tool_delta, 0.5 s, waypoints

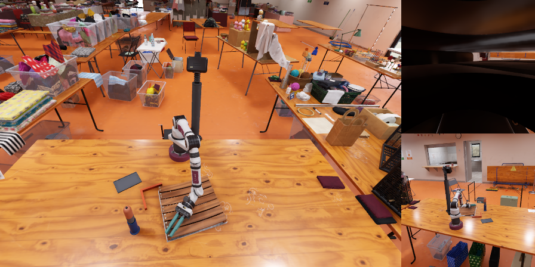R -103 921 396, -52 18 -84, 84 -7 -54, 16. Camera 979, 3 62 78, 100 -5 0

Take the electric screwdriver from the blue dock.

R481494482506501511486
